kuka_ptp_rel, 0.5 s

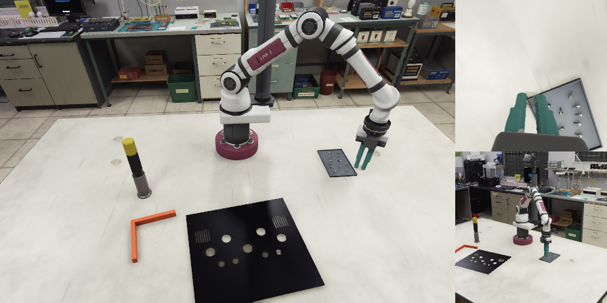R joints -61 44 89 -15 56 72, 214 395 72, -2 -2 -100, -44 -90 2, 11. Camera 883 -28 675, -78 -1 -62, 2 100 -3

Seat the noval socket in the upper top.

PTP_REL {A1 14.33, A2 -4.85, A3 8.08, A4 1.41, A5 -4.59, A6 -22.58}
GRIP(0.1)
